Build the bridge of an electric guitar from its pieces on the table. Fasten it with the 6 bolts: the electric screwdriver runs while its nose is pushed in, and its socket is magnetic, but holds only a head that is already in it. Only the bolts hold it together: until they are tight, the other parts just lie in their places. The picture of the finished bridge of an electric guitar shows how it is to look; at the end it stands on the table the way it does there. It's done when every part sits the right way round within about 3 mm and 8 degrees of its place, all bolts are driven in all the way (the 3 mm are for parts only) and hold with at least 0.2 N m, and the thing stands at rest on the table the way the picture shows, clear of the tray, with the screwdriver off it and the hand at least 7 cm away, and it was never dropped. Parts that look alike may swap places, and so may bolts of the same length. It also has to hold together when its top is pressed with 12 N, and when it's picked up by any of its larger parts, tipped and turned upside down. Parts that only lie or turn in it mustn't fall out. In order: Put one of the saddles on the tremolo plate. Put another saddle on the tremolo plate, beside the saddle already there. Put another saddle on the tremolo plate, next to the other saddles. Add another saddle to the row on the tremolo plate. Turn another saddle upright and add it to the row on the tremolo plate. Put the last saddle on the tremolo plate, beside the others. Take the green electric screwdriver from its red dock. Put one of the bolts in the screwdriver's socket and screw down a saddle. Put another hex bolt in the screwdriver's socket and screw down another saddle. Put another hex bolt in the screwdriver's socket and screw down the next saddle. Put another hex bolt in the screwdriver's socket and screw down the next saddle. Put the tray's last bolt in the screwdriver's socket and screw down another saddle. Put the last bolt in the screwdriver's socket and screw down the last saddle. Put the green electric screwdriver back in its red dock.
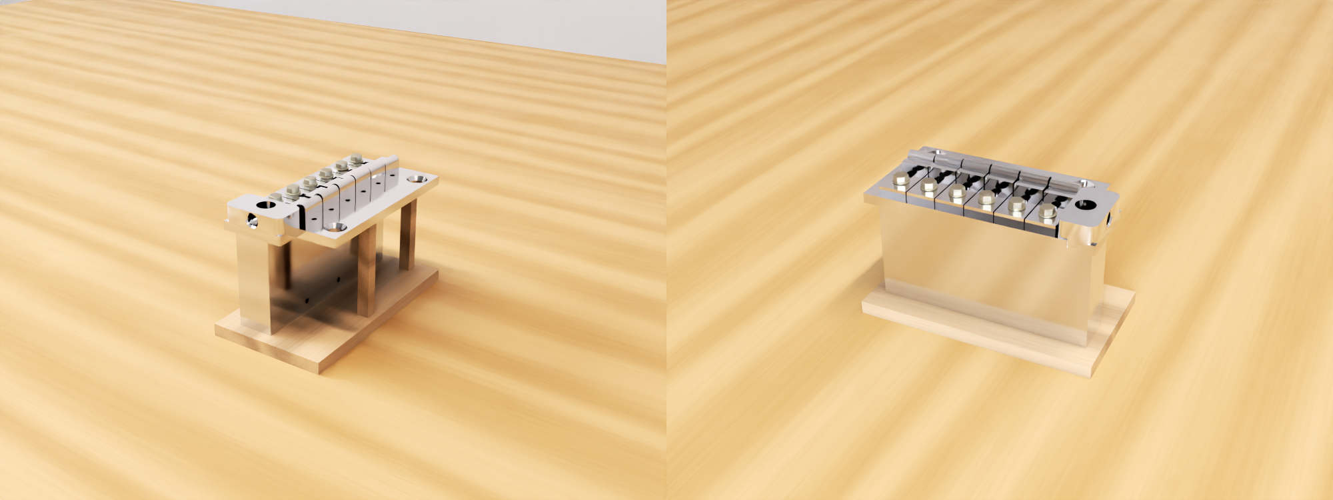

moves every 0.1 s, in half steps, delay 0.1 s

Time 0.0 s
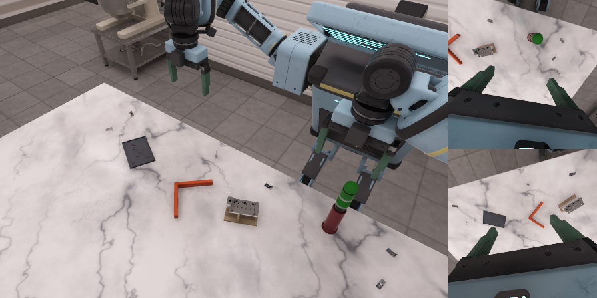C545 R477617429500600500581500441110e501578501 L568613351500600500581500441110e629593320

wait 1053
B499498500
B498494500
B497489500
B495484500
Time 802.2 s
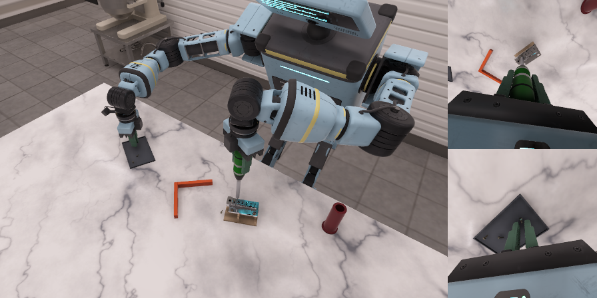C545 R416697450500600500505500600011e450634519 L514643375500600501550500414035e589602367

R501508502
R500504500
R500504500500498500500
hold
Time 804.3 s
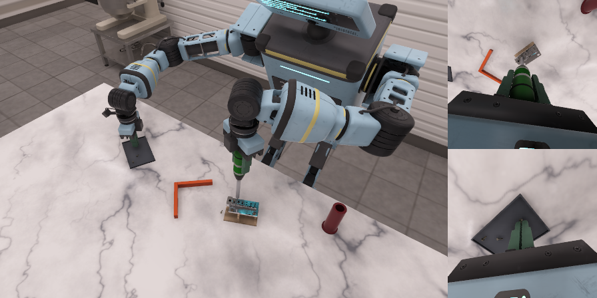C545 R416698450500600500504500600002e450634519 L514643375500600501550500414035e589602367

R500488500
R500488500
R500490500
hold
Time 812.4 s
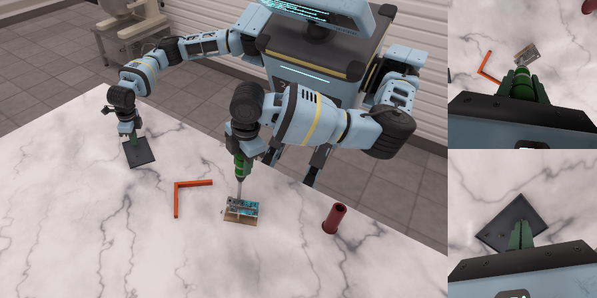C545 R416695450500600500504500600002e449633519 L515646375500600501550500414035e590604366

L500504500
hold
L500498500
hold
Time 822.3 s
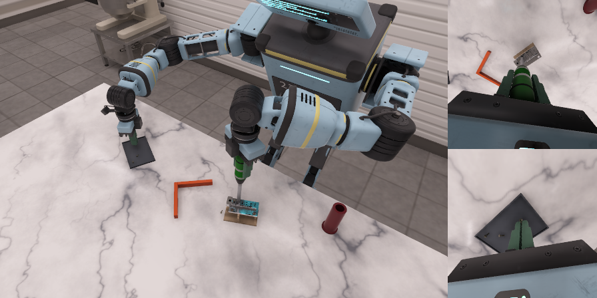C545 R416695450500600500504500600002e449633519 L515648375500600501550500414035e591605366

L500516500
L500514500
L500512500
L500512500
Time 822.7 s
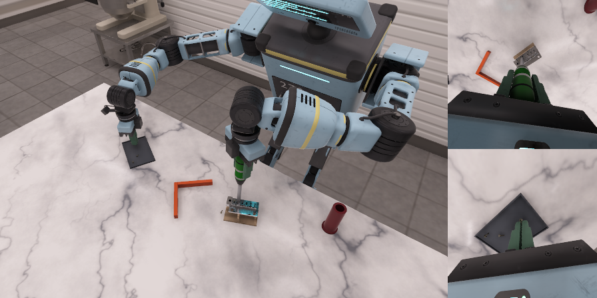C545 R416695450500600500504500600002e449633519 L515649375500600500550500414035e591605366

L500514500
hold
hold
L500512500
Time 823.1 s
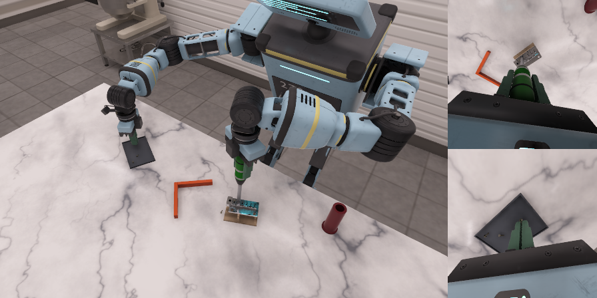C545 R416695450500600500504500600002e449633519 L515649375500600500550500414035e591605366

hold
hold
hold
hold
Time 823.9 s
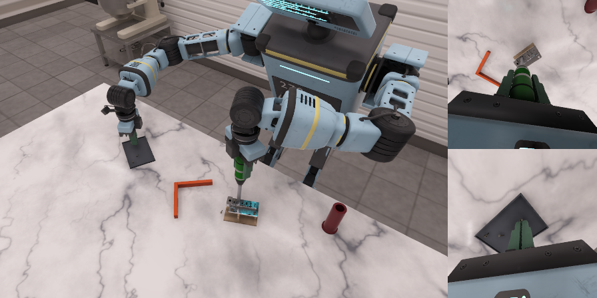C545 R416695450500600500504500600002e449633519 L515649375500600500550500414035e591606366

L500512500
hold
hold
L500510500
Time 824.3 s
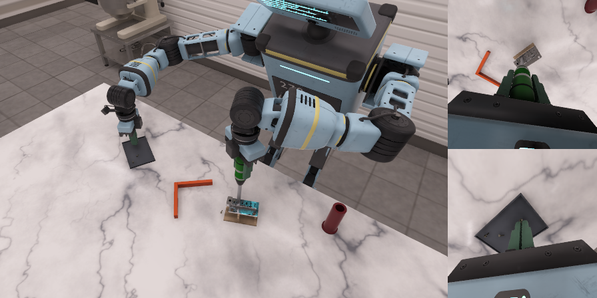C545 R416695450500600500504500600002e449633519 L515649375500600500550500414035e591606366

hold
hold
L500512500
hold
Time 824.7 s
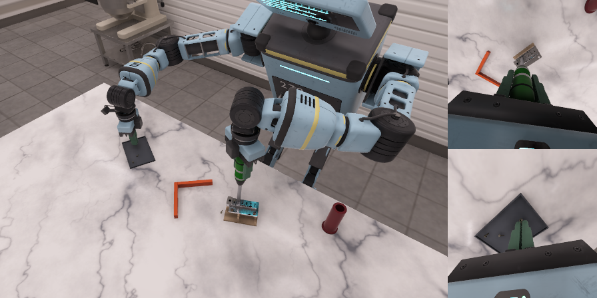C545 R416695450500600500504500600002e449633519 L515649375500600500550500414035e591606366

hold
hold
hold
hold
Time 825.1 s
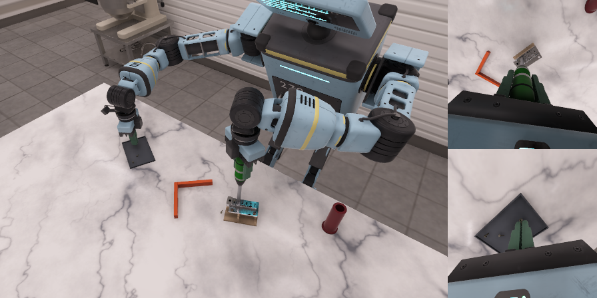C545 R416695450500600500504500600002e449633519 L515649375500600500550500414035e591606366

hold
L500512500
hold
hold
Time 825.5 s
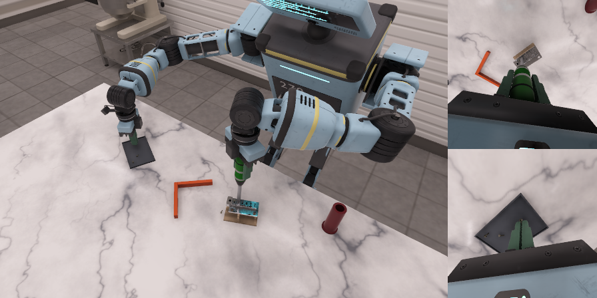C545 R416695450500600500504500600002e449633519 L515650375500600500550500414035e591606366

hold
hold
hold
hold
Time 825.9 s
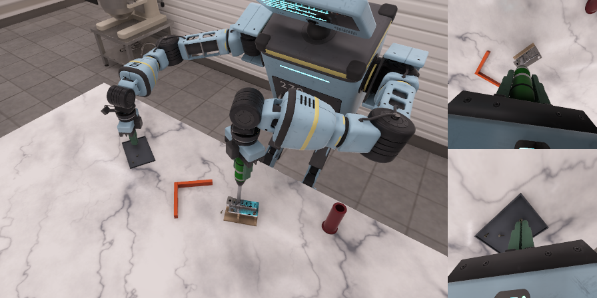C545 R416695450500600500504500600002e449633519 L515650375500600500551500414035e591606366

Le496542498
hold
hold
hold
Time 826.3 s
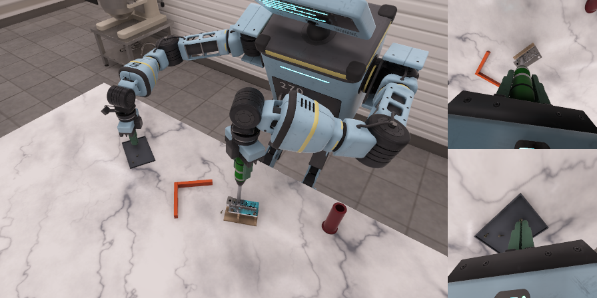C545 R416695450500600500504500600002e449633519 L515650375500600500550500414035e590610365

hold
hold
hold
hold
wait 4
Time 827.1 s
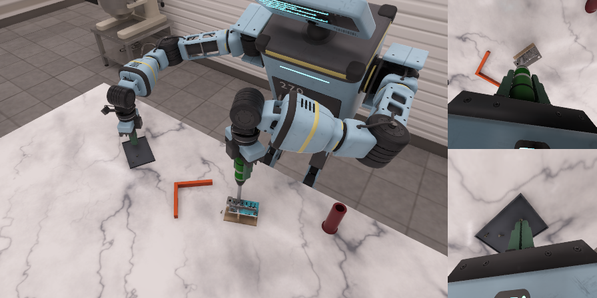C545 R416695450500600500504500600002e449633519 L515650375500600500550500414035e590610365

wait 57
R499494498 L500506500
R502488496499504498500 L500502500
R511484488496514495500 L500496500
R522484482493528495500 L500490500
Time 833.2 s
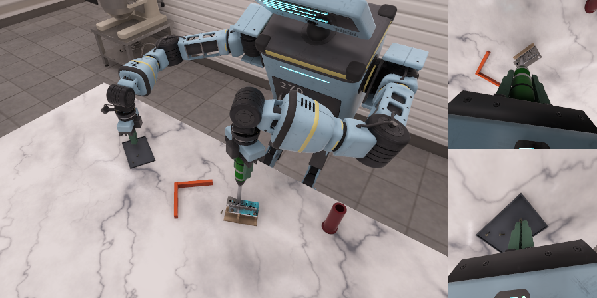C545 R416694450500600500504500600002e449633519 L515649375500600500550500414035e590610366

R534486475490542490500 L500480500e501478502
R543486470487554485500e501498507 L500468503500496500500e501462504
R547486469488562482500 L497464513500484500500
R546484468488564479500 L492464522500470500500
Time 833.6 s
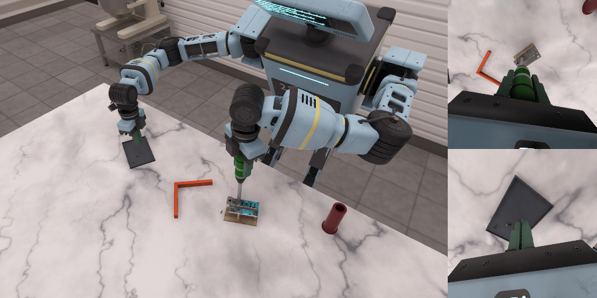C545 R423691444507599492534505594002e449633520 L515646375501600501551500414035e590606366

R549494468490564475500 L488478533500454500500
R546488465490564475500 L483474540500442500500
R547488466493564472500 L482476544500438500500
R545490466494562471500 L482478541500440500500
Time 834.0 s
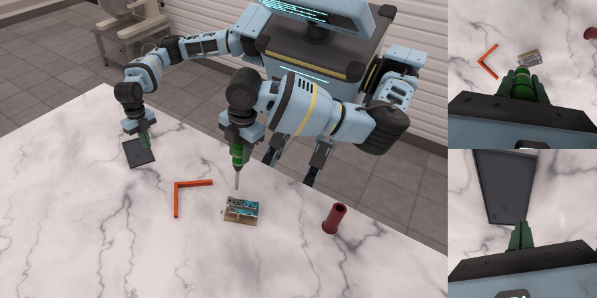C545 R433688437516596478574503567002e450634522 L512640382500600501576500435035e587602369

R543490467495560468500 L485484536500450500500
R544490469495560465500e502500509 L489488525500464500500
R546490470496560464500 L495492512500482500500
R544490472499558462500 L500496503
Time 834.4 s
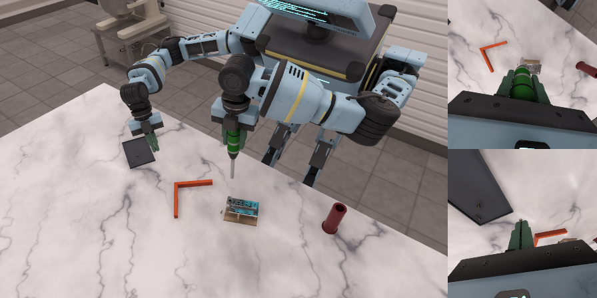C545 R443686430525590465595484527002e450635523 L509636389500600501594500467035e583599373

R545492473503556459500
R544490472503556459500 L500500500500500500500
R544492472503554456500
R545492473503552453500
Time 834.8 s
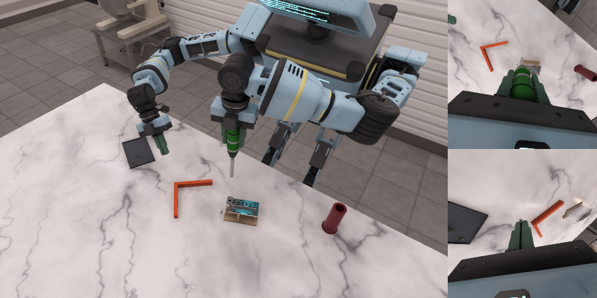C545 R452684424533582454589457486002e451636524 L509636389500600501595500469035e582599373

R545494473505550452500
R545492473506548451500
R547494472508546450500e503506500
R548496473509544448500
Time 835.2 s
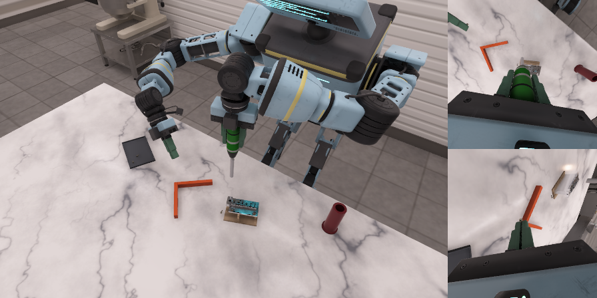C545 R462682418541571442557431455002e452639525 L509636390500600501595500469035e582599373

R549496475511542447500
R552496475511540444500
R548494473513538443500
R548498473513536443500
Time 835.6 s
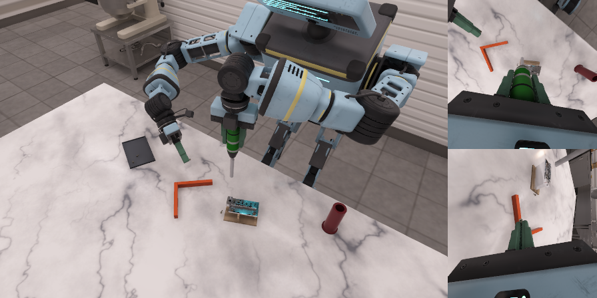C545 R473681412547558433509422438002e453641525 L509636390500600501595500469035e582599373

R551498476514534442500
R555498478514532439500
R556496474514530439500e504518489
R557496471514526439500
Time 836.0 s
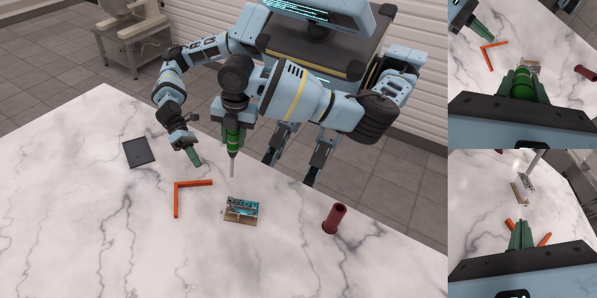C545 R482680407551546427466433434002e454646523 L509636390500600501595500469035e582599373

R555494473516522438500
R554496474516520438500
R555494473515518443500
R554492471515514449500
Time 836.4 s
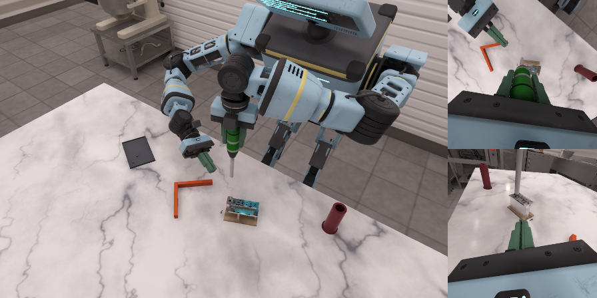C545 R496680400555528421426472439002e456652519 L509636389500600501595500469035e582599373

R548492471511510463500
R541494471507506476500
R534492475501502489500
R525494480
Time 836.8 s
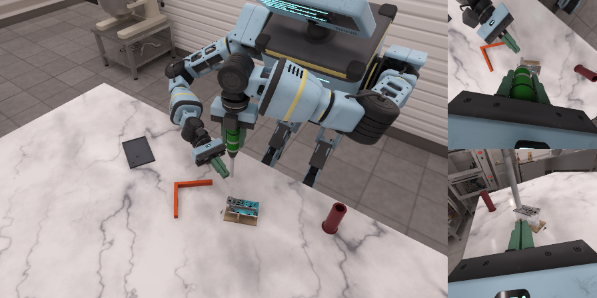C545 R506678394555519419417500444002e457656513 L509636390500600501595500469035e582599373

R514496489500500500500
R505496493
hold
hold
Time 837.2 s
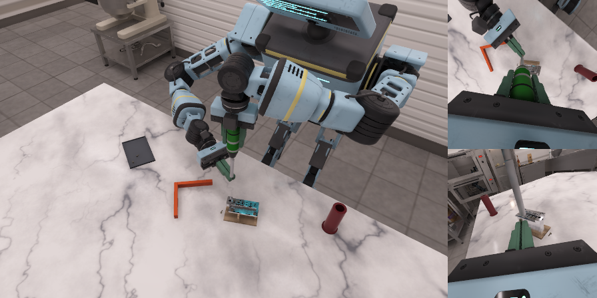C545 R510677391555518419417501444002e457656509 L509636390500600501595500469035e582599373

hold
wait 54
R497498497
R495496494
R496494493
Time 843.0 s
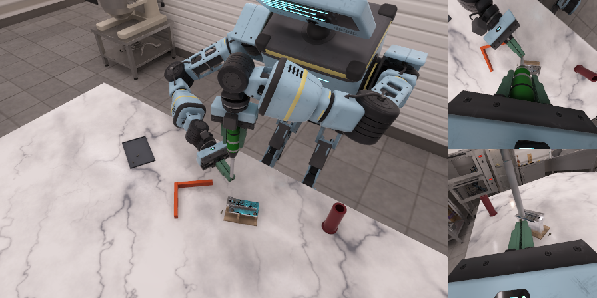C545 R509677390555518419417501444002e457656508 L509636390500600501595500469035e582599373

R498494494
R497496497
hold
hold
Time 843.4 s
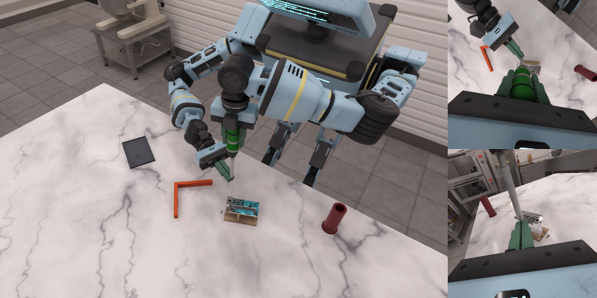C545 R509676389555518419417501444002e457655507 L509636390500600501595500469035e582599373

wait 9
R500496500
hold
R501496502
L500498500500486500500
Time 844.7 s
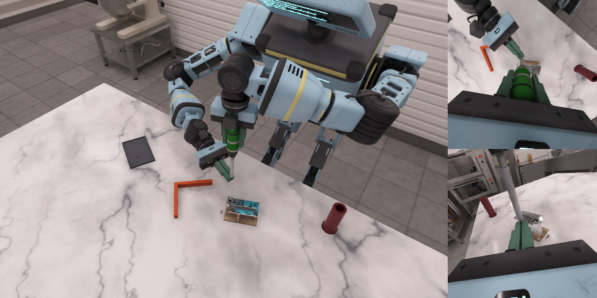C545 R509676389555518419417501444002e457655507 L509636390500600501595500469035e582599373

L500498500500462500500
L498500501498444501500
L498500501498438501500
L500500500500438500500
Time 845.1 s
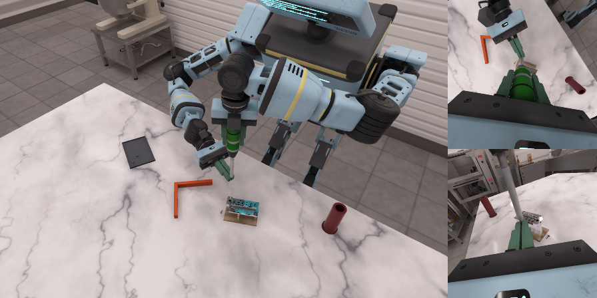C545 R509675389555518419417501444002e457654507 L509636390500600501600500499035e582598373

L500500500500440500500
L500500500500440500500
L500502500500438500500e506490498
Re497494497 L500502500498438501500
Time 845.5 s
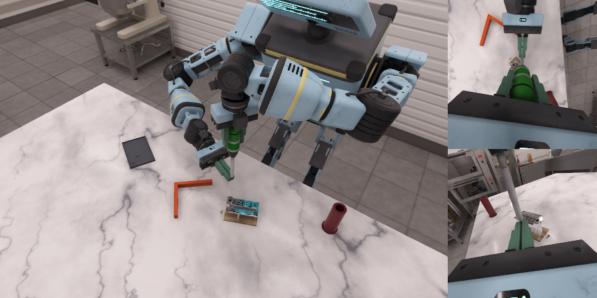C545 R509675389555518419417501444002e457654507 L509636390500600501592500538035e583598373

L500500500498440501500e504492499
Re493502498 L500506500500454500500
R499490498 L499494498498478501500e503490500
Re497504500 L501506502502494499500
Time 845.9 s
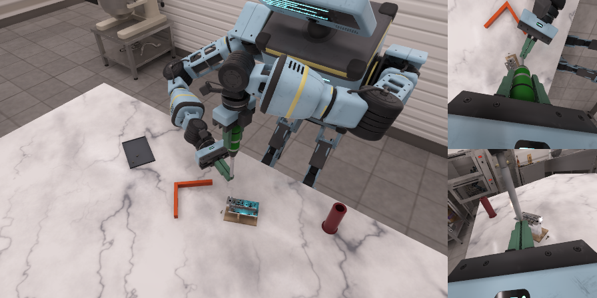C545 R509676389555519419417501444002e457653507 L509636389499600501567500574035e583596373

L500496500e503492500
hold
hold
hold
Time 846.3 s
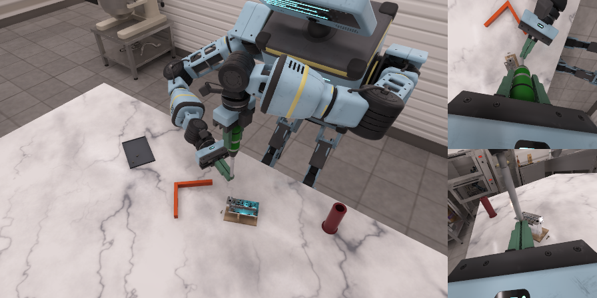C545 R509675389555518419417501444002e457653507 L509636389499600501567500575035e583595373

hold
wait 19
R500500500
R502504499
hold
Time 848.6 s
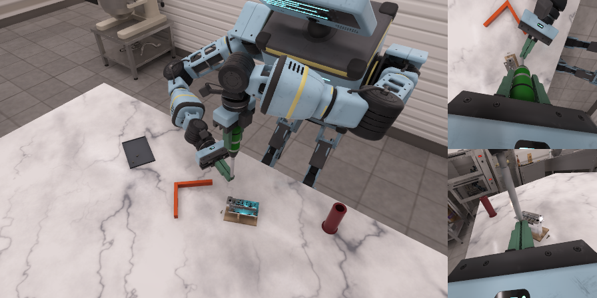C545 R509676389555518419417501444002e457653507 L509636389499600501567500575035e583596373

R502500499
R500496500 L500498500
R500494500
R501494502 L500500500500514500500
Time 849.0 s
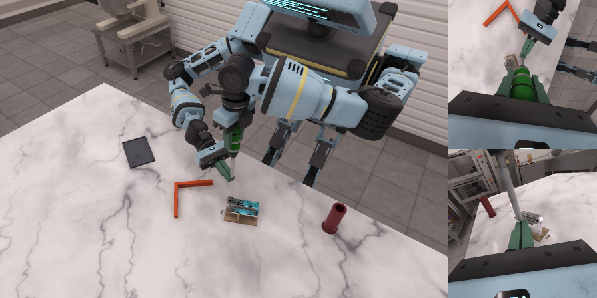C545 R509676389555518419417501444002e457654507 L509636389499600501567500575035e583596373

L500500500500538500500
L500500500500554500500
L501500502498560501500
L503500500500562500500
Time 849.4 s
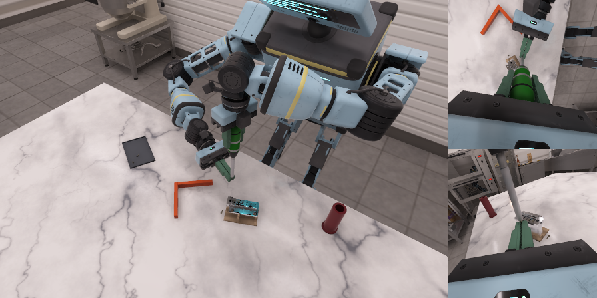C545 R509675389555518419417501444001e457653507 L509636390500600501582500557035e583596373

L502502499500562500500
L502502499500562500500
L503500500500560500500
L503500500500560500500
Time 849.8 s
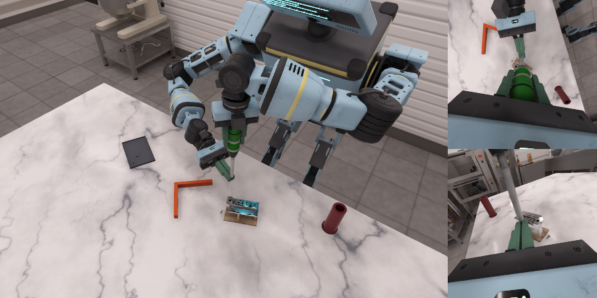C545 R509675389555518419417501444002e457653507 L509636390499600501598500519035e583598373

R500500500 L502498499499562498500
L500498500499548498500
L500498500500522500500
hold
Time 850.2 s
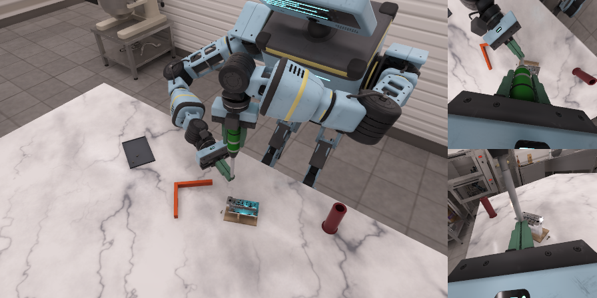C545 R509675389555518419417501444001e457653507 L509636390500600501596500472035e583598372

L500496500500500500500
hold
hold
hold
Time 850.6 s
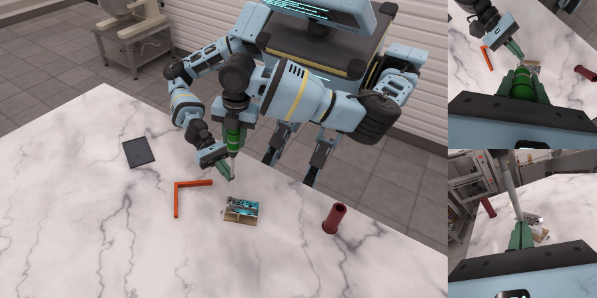C545 R509675389555518419417501444002e457653507 L509636389500600501595501469035e583599372

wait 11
R500502500500500500514
R500502500500500500507
hold
hold
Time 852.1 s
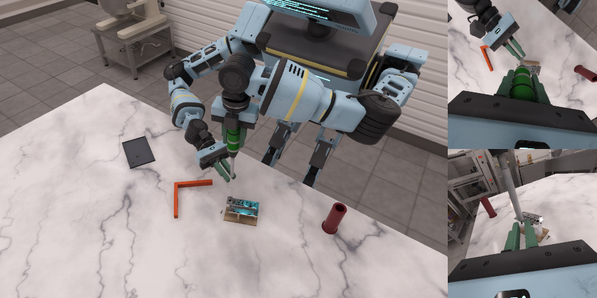C545 R509675389555518419417501444016e457654507 L509636389500600501595501470035e583598372

hold
hold
hold
hold
hold
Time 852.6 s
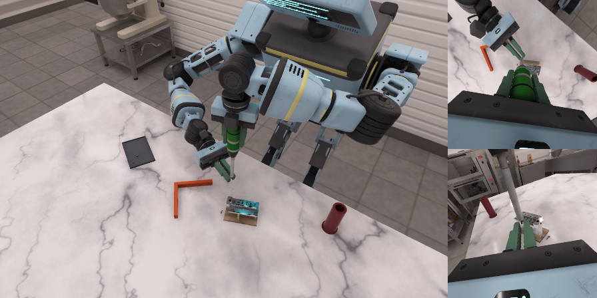C545 R509675389555518419417501444007e457654507 L509636389500600501595501470035e583598372

hold
hold
hold
hold
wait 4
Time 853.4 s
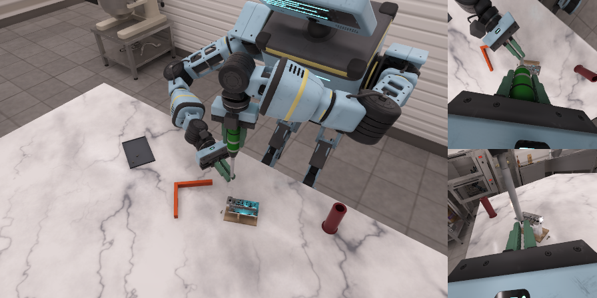C545 R509675389555518419417501444007e457654507 L509636389500600501595500470035e583598372

hold
hold
hold
hold
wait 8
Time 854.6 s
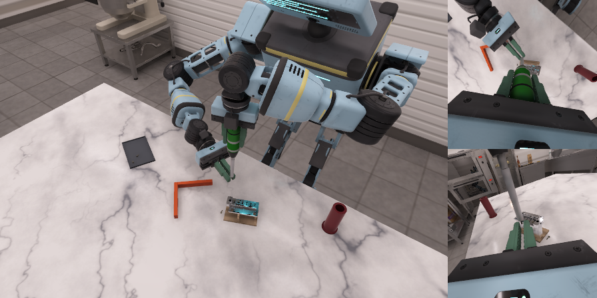C545 R509675389555518419417501444007e457654507 L509636389500600501595500470035e583598372

hold
hold
hold
hold
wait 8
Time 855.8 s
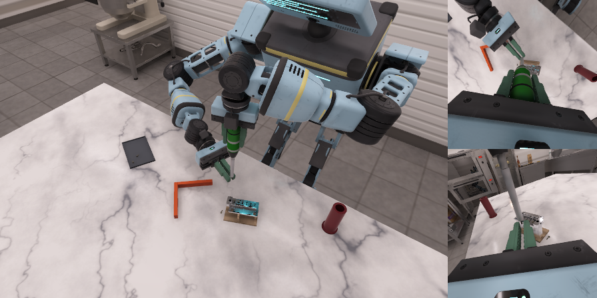C545 R509675389555518419417501444007e457654507 L509636389500600501595500470035e583598372

hold
hold
hold
hold
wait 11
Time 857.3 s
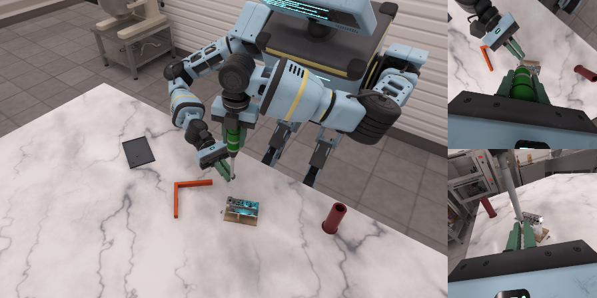C545 R509675389555518419417501444007e457654507 L509636389500600501595500470035e583598372

hold
hold
hold
hold
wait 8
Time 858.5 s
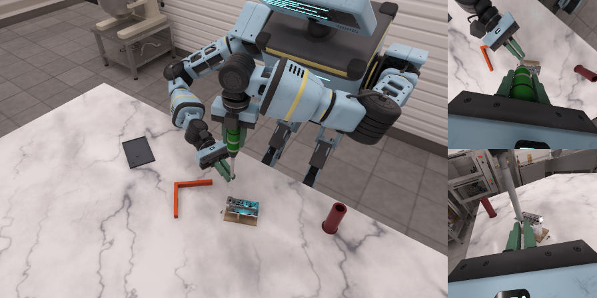C545 R509675389555518419417501444007e457654507 L509636389500600501595500470035e583598372

hold
hold
hold
hold
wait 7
